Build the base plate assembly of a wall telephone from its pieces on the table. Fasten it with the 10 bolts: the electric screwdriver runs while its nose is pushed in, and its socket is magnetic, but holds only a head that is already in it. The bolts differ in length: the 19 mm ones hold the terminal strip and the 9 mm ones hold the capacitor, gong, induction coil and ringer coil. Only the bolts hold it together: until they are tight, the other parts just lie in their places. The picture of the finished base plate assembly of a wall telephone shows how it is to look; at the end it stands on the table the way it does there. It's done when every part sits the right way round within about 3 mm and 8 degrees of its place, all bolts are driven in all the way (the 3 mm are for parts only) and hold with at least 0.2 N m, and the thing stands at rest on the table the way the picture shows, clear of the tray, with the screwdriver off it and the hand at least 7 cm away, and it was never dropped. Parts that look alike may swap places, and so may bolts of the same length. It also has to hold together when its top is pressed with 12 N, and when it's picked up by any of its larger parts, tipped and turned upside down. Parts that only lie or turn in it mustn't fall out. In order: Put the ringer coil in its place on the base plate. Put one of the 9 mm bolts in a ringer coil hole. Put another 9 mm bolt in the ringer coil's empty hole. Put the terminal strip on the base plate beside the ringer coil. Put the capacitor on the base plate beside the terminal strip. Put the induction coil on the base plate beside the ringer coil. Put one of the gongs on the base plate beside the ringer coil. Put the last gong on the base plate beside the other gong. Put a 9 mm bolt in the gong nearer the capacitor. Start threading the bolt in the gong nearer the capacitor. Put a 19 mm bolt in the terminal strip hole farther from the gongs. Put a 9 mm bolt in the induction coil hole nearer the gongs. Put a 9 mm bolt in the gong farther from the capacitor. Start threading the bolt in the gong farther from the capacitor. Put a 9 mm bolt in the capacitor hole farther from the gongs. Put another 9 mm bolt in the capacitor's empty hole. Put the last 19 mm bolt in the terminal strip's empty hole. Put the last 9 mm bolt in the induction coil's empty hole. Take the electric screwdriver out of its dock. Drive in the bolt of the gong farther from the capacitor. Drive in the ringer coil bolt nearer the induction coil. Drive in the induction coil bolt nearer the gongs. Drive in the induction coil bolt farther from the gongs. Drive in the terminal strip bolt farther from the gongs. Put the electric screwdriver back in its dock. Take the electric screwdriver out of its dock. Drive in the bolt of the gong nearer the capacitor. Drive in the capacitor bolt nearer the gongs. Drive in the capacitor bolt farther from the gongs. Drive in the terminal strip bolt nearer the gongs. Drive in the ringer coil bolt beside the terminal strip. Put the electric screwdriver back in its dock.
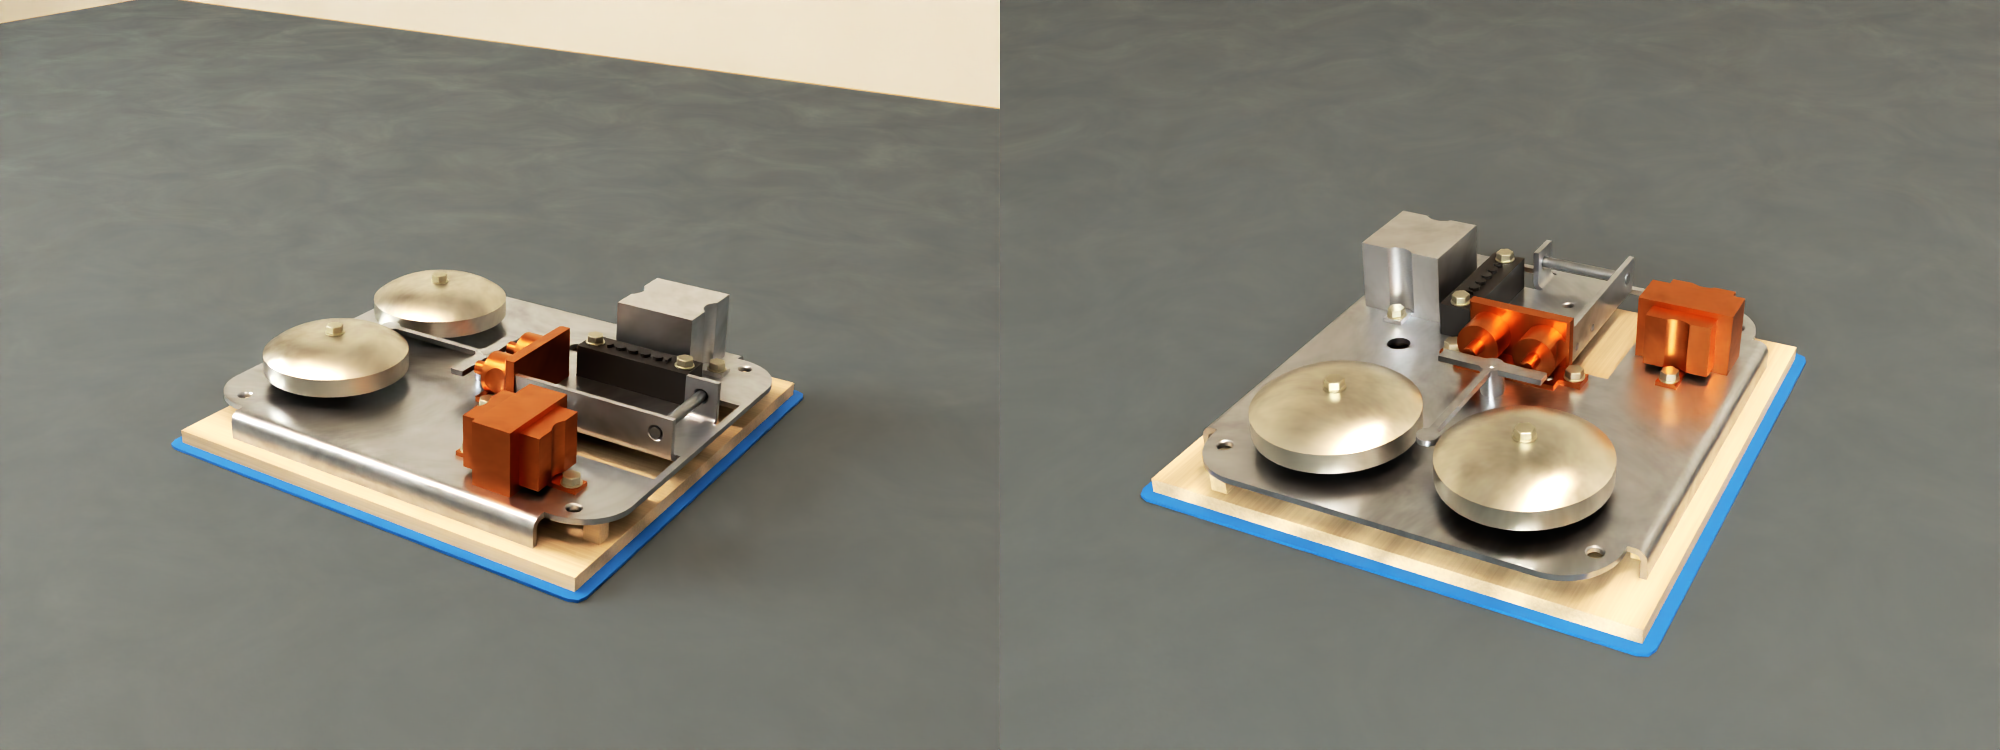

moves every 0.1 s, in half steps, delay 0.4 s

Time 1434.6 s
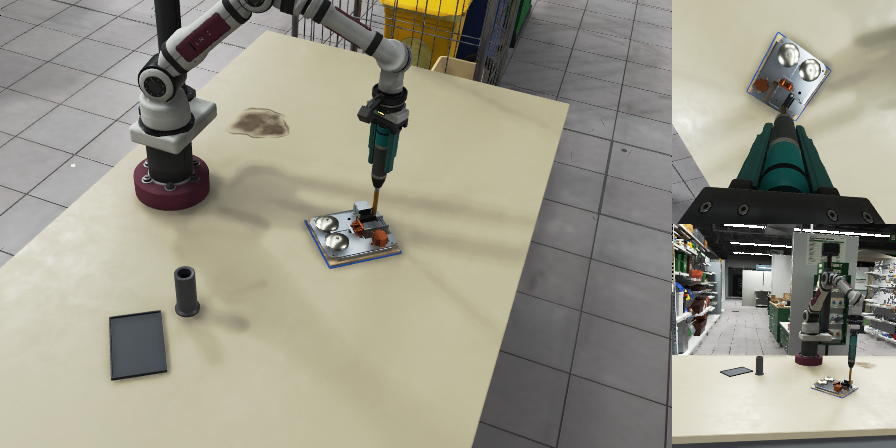C540 R540727569500600498425501567033

R500500500500400500500
R500500500498412501500
R500500500498430501500
R500500500500456500500
hold
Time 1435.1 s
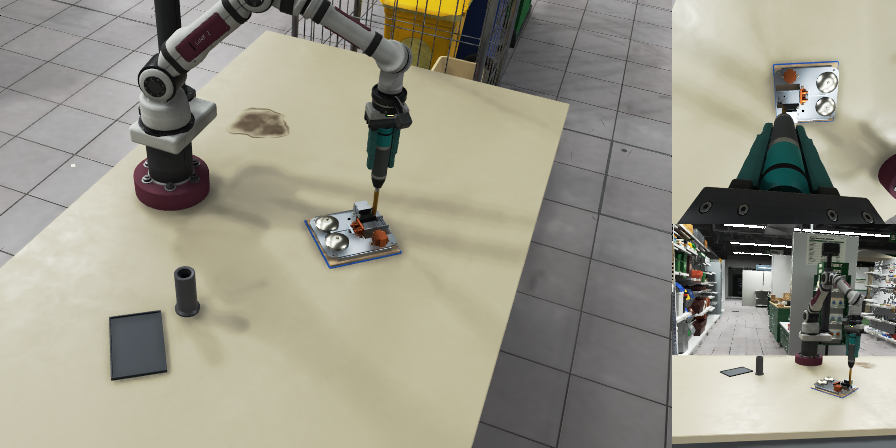C540 R540727569502600500405501468033

hold
R500500500500500500500
hold
hold
hold
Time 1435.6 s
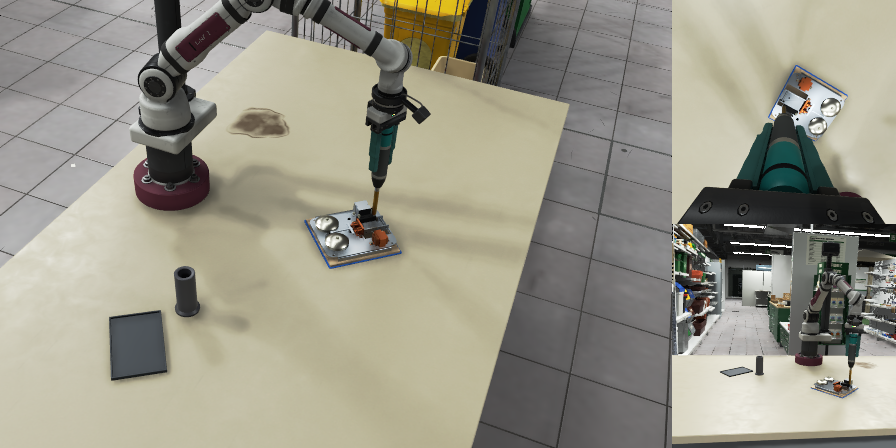C540 R540727569502600500429501430033

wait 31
R500500500500500500490
hold
hold
hold
hold
hold
hold
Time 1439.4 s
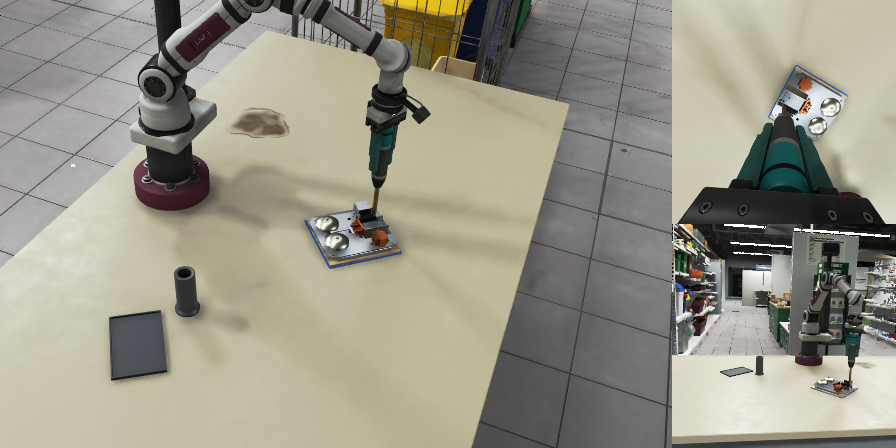C540 R540727569502600500429501430033

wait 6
R500498500
R500496500
R503494501
hold
R500496500
R500494500
hold
hold
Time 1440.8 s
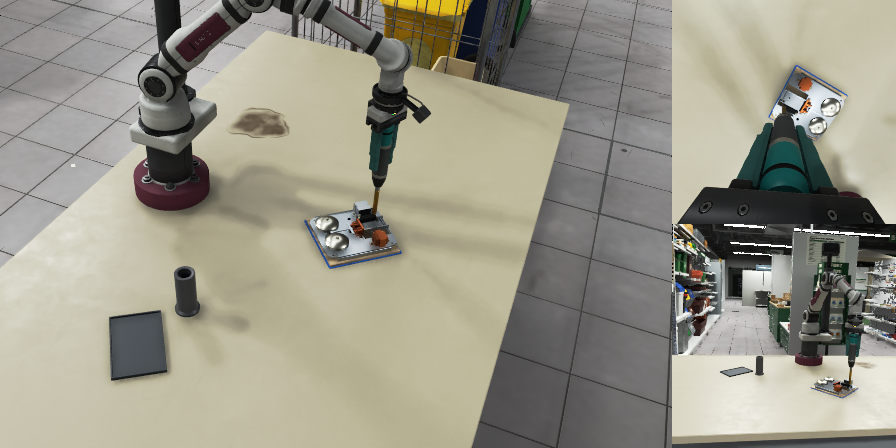C540 R540727569501600500429501430033

hold
hold
hold
hold
hold
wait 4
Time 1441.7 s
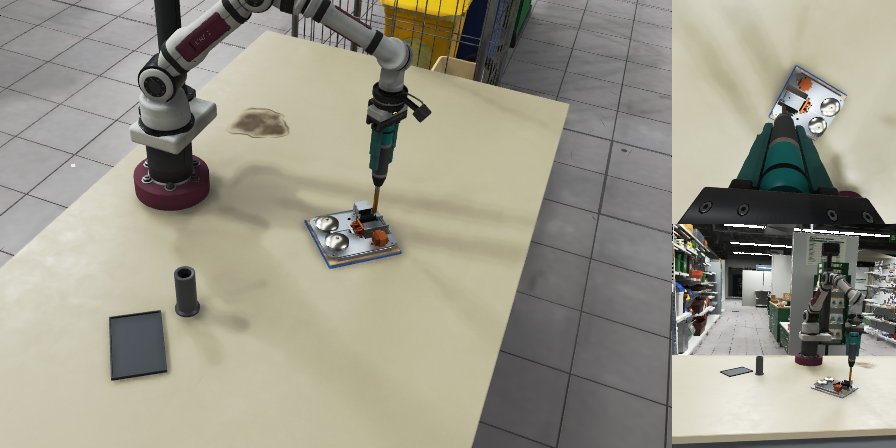C540 R540726569502600500429501430033

hold
hold
hold
hold
hold
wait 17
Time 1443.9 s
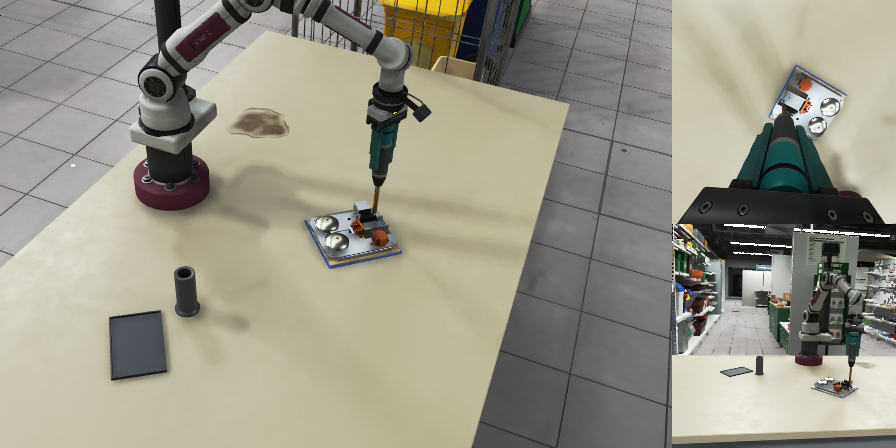C540 R540726569502600500429501430033

hold
hold
hold
hold
hold
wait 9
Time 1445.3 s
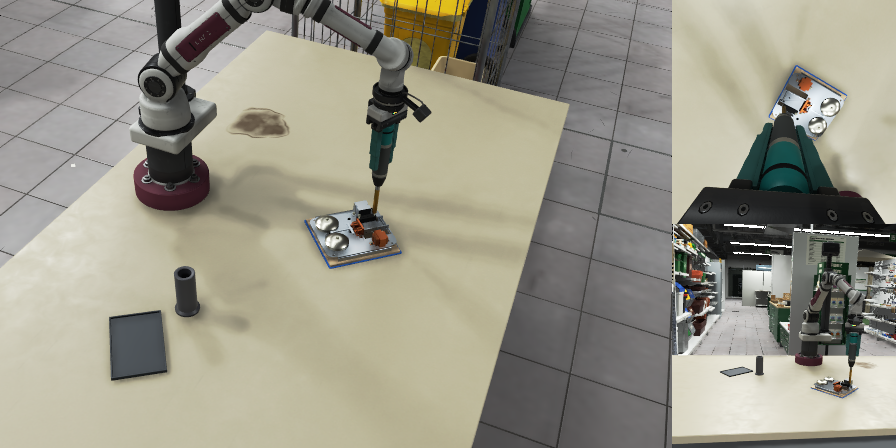C540 R540726569502600500429501430033

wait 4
R500496500
R502494499
R502492499
R502492499
R500490500
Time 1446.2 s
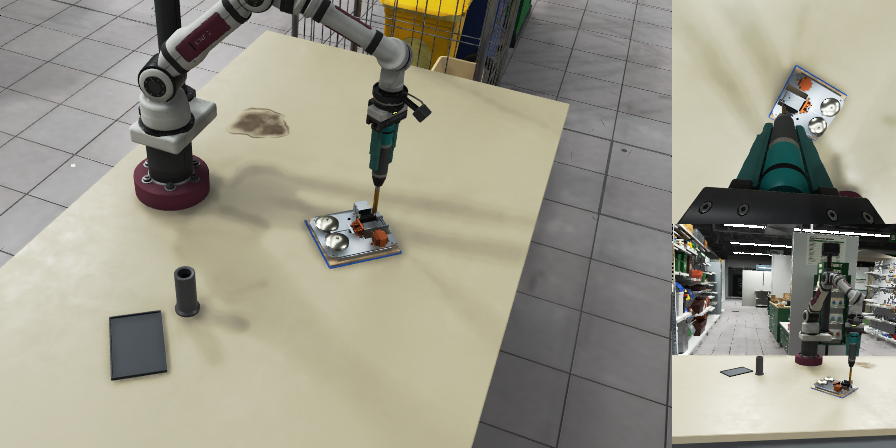C540 R540726569502600500429501430033

R500490500
R500490500
R501492502
R500494500
R500492500
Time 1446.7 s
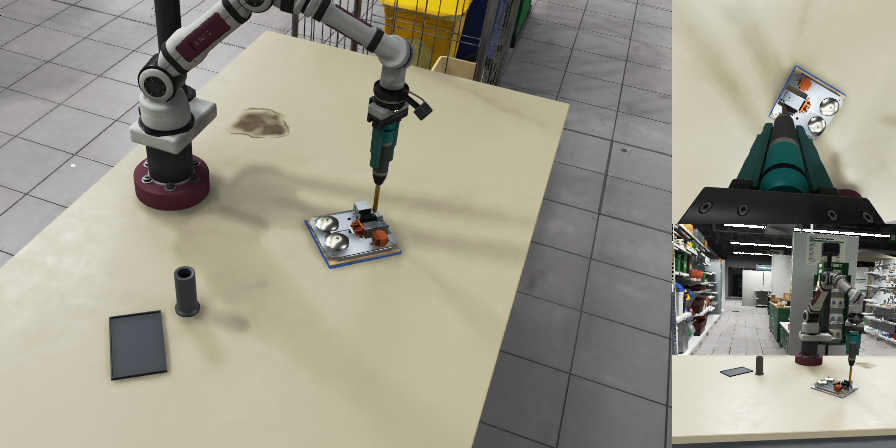C540 R540725569501600500429501430033

R500490500
R498492501
R498492501
R500490500
R502490499
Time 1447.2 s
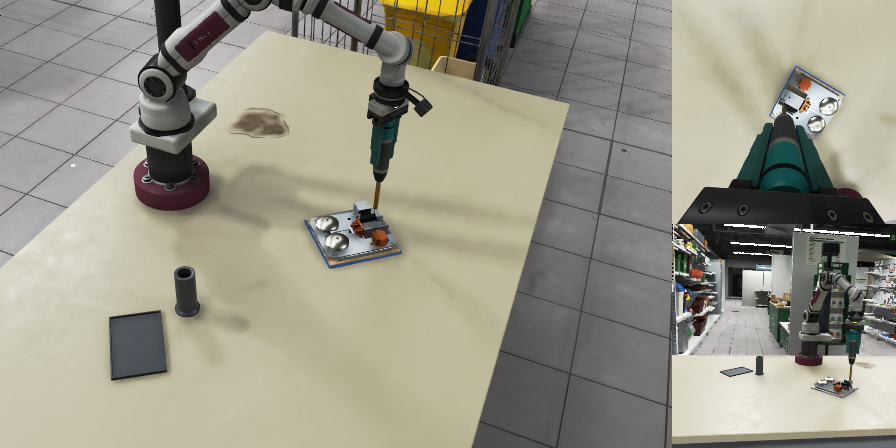C540 R540723569502600500429501430033

hold
R500498500
hold
hold
hold
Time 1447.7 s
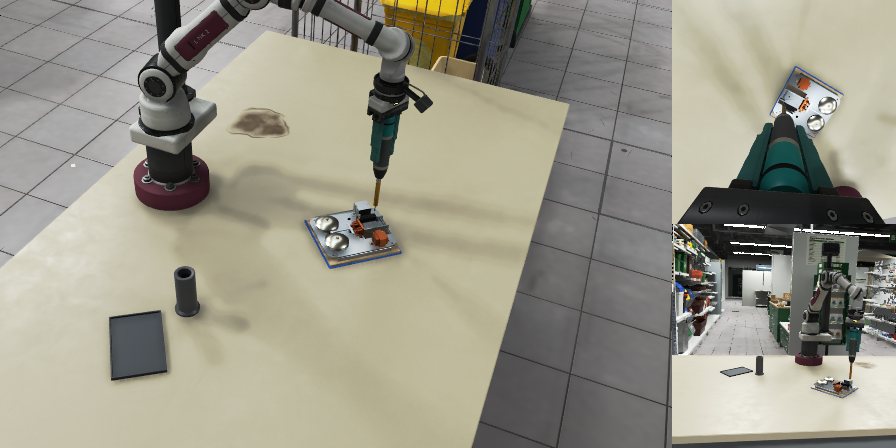C540 R540721569502600500429501430033

hold
hold
hold
hold
hold
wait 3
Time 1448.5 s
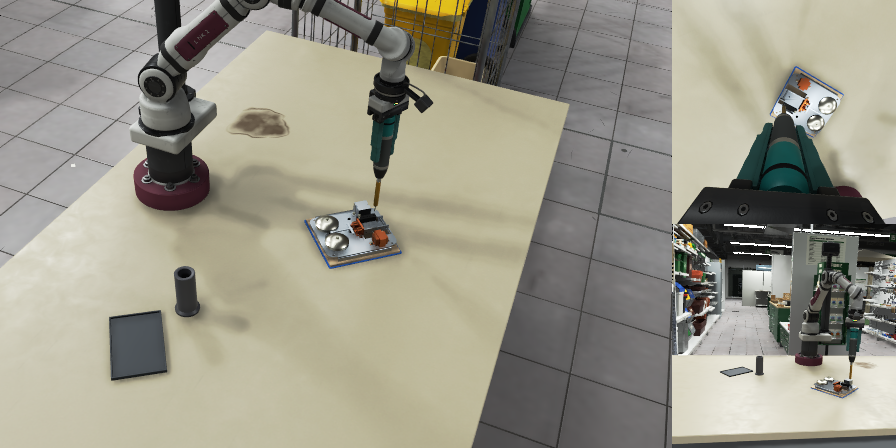C540 R540721569502600500429501430033

hold
hold
hold
hold
hold
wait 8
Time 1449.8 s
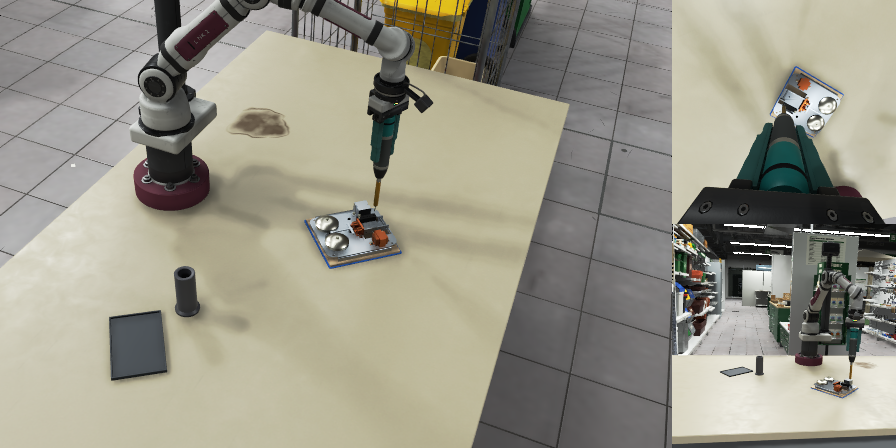C540 R540721569502600500429501430033

hold
hold
hold
hold
hold
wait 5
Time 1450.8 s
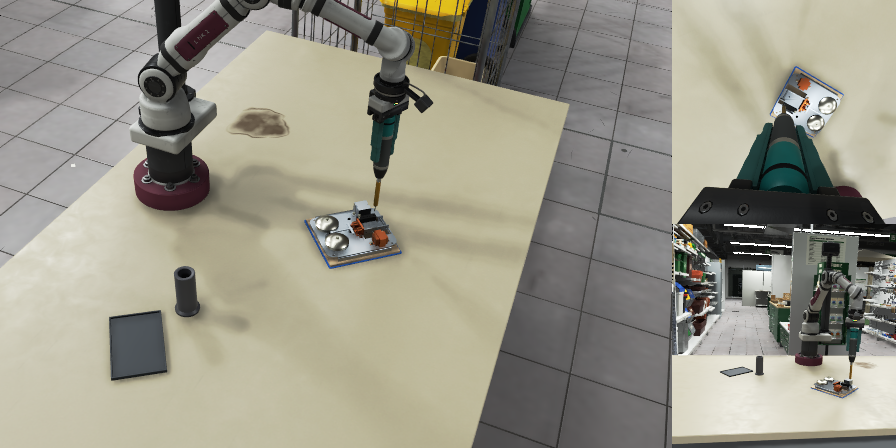C540 R540721569502600500429501430033

hold
hold
hold
hold
hold
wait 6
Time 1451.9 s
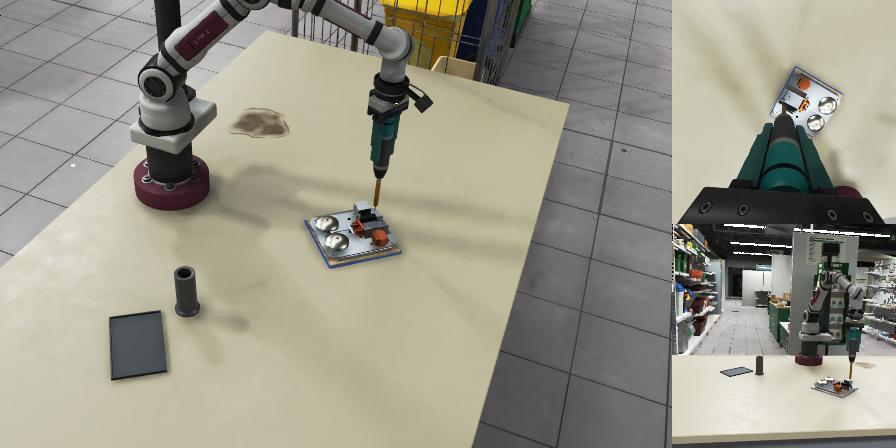C540 R540721569502600500429501430033

R499492503
R500480504504502500500
R500470509508506499500
R497464517514510498500
R496460526520512496500
R498456534525516493500
R498454536528518494500
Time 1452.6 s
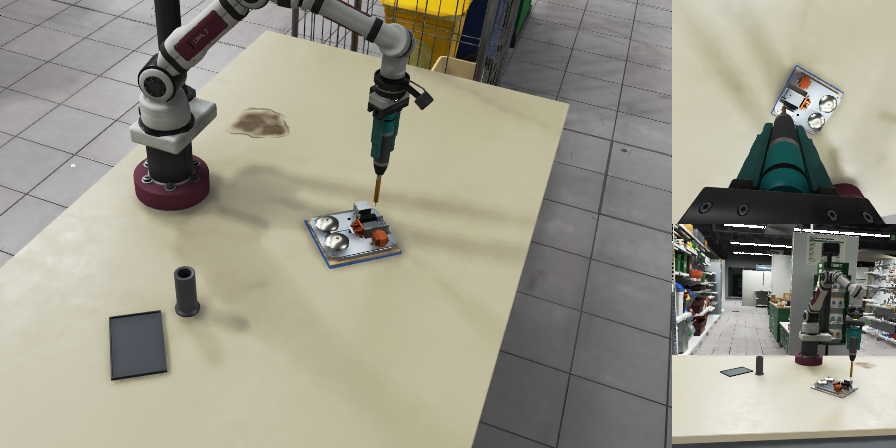C540 R540718570502600502428503431033

R498452536530518493500
R500450535532516493500
R500448535534516492500
R501448532534516492500
R503446531531516491500
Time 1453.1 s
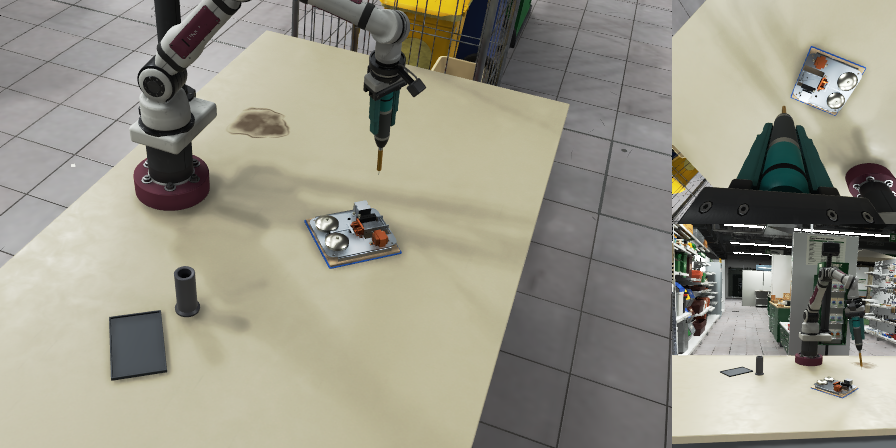C540 R539707578509597523420521444033

R505440531531516491500
R504436524531516491500
R505434522533514490500
R507432521532514488500
R508426518531514486500
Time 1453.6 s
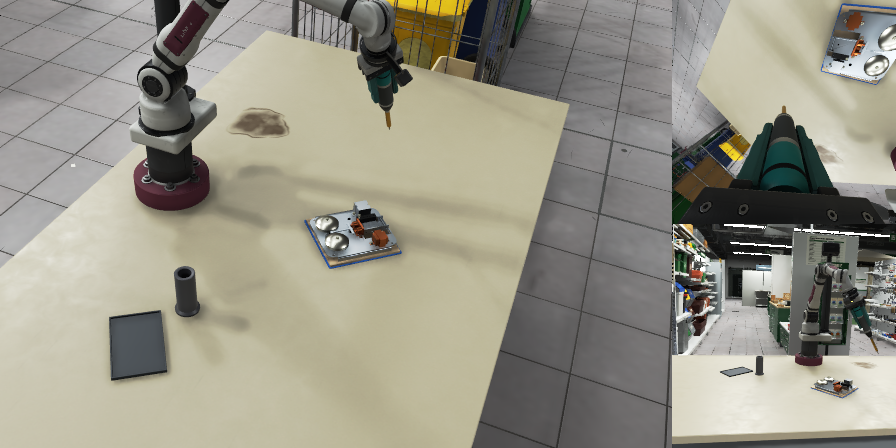C540 R540692588522584549415542467033

R506424515532514488500
R508422512532512488500
R509420509531512486500
R505418507532512484500
R501414502532512484500
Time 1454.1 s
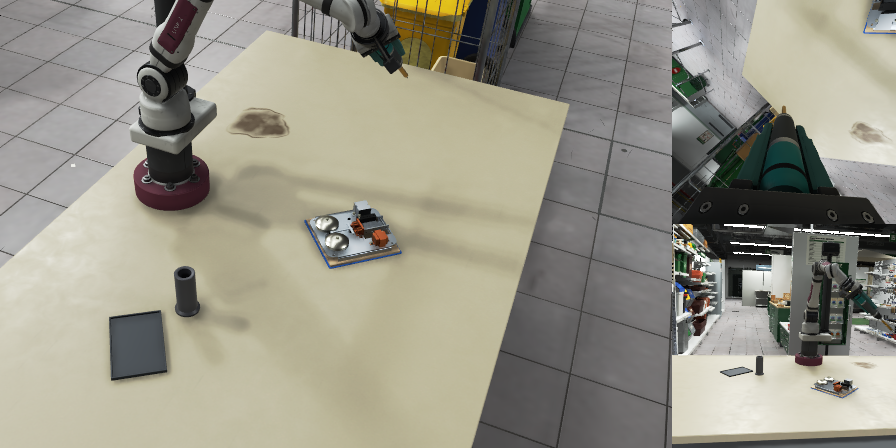C540 R542673593539563567418557494033

R499410498530512484500
R498406495530512484500
R495406493531510482500
R491406489530510480500
R487408486529510481500
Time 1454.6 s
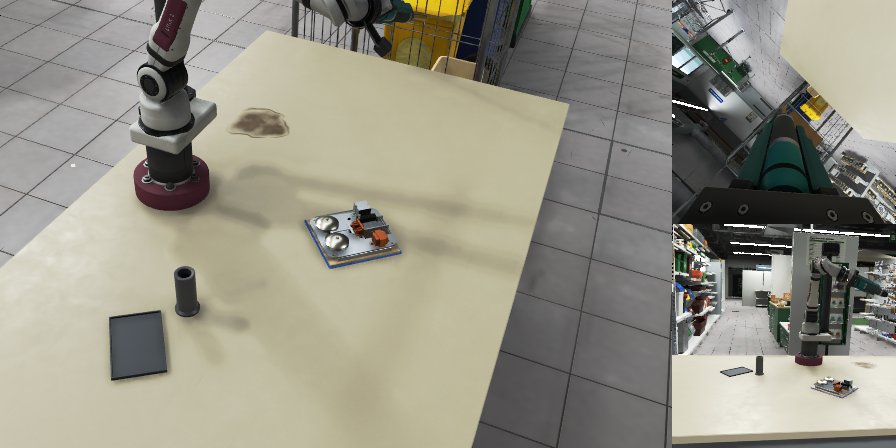C540 R543650595554535577427565522033

R481408482529510481500
R478408479530508480500
R473408473530508478500
R468406473527508477500
R466408472527508477500
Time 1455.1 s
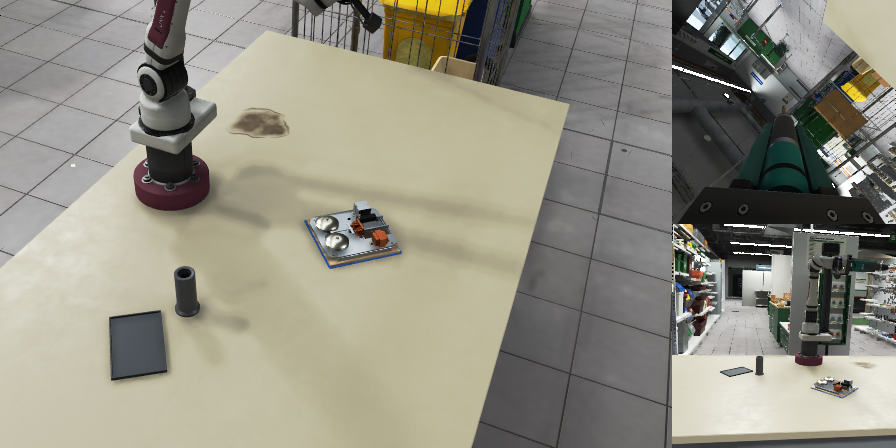C540 R541624592565502576442567547032

R463410471527508477500
R460414470526506475500
R458422468526506475500
R458430470523506479500
R462442473518504481500
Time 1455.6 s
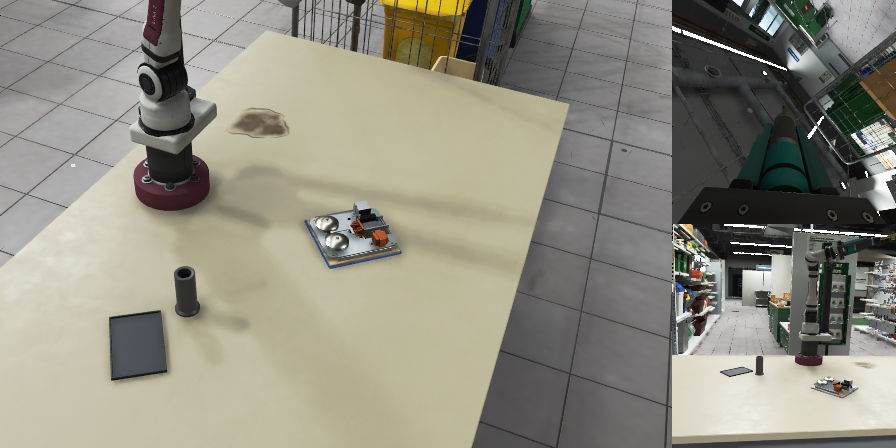C540 R532599584568469567461561569033

R468454477515504485500
R474466481512504488500
R481476487507502490500
R488484492504500494500
R494492496503500497500
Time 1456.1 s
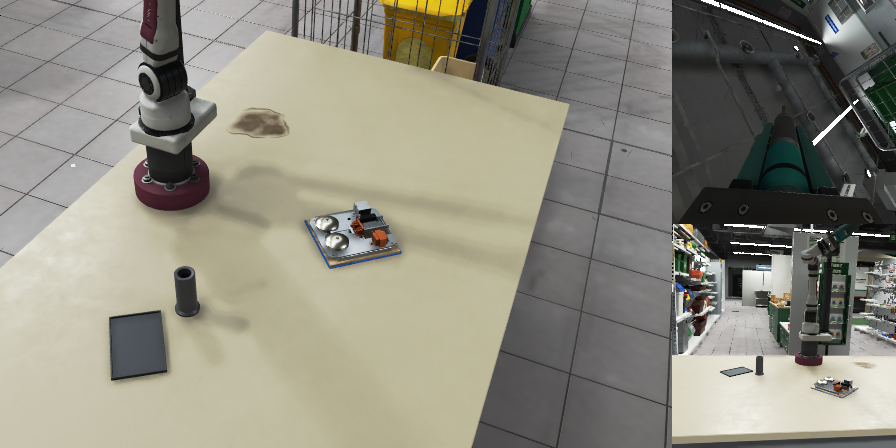C540 R521580575562443554476552582033

hold
hold
hold
hold
hold
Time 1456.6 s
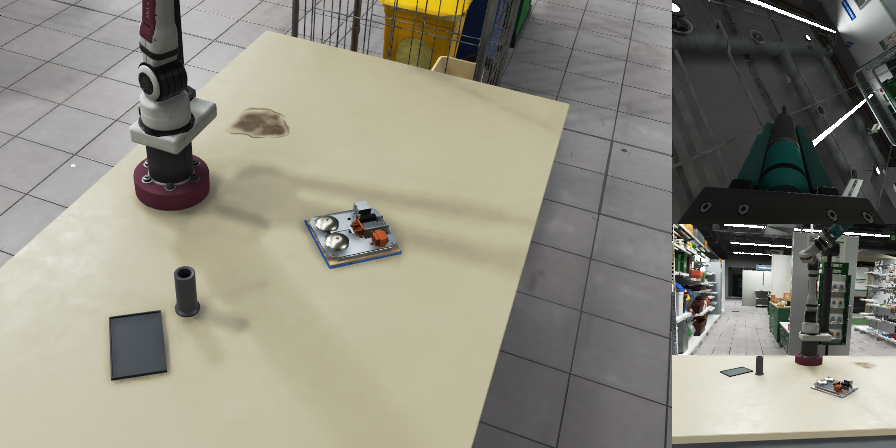C540 R517575572559436550480548585033

hold
hold
hold
hold
hold
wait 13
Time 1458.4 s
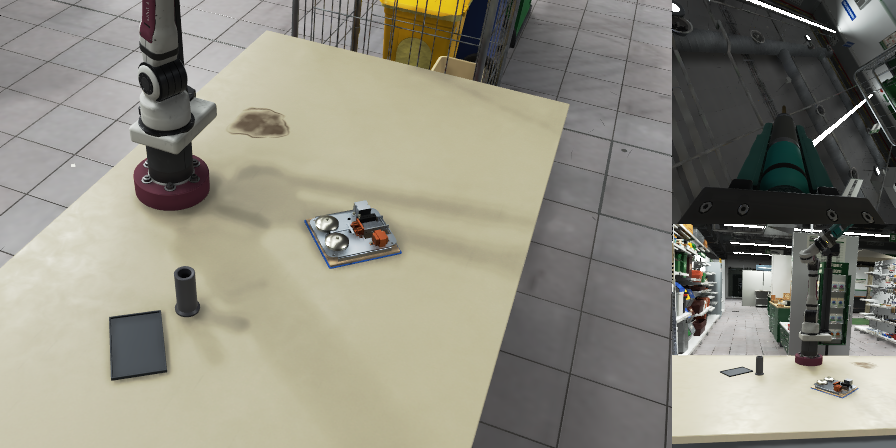C540 R517575573559436550480548585033

hold
hold
hold
hold
hold
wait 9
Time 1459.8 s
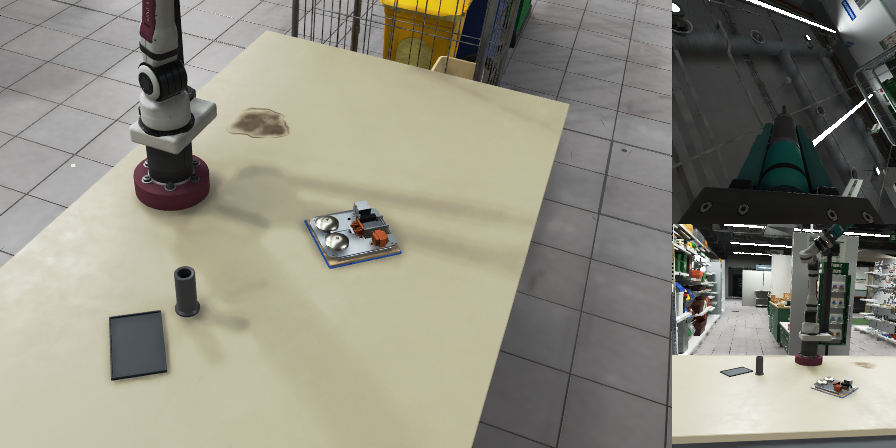C540 R517575573559436550480548585033

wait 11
R503500501
R509510505497500503500
R517520510492498508500
R526532519489496514500
R533544525486496517500
R542560530480496520500
R548574534477494521500
R549582535476492524500
